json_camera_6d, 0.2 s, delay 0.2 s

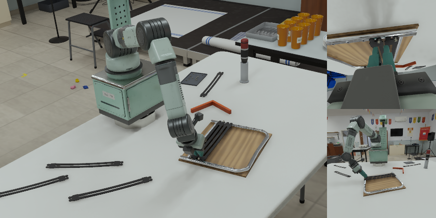R 133 161 1696, 34 46 82, -89 -11 43, 11. Camera 1006, -8 -88 -47
{"arm": {"position": [0.133, 0.161, 1.696], "rotation": [-0.293, 0.878, -0.378, -0.894, -0.111, 0.434], "gripper": 0.011}}

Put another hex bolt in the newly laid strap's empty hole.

{"arm": {"position": [0.160, 0.109, 1.761], "rotation": [-0.116, 0.834, -0.540, -0.942, 0.080, 0.325], "gripper": 0.015}}
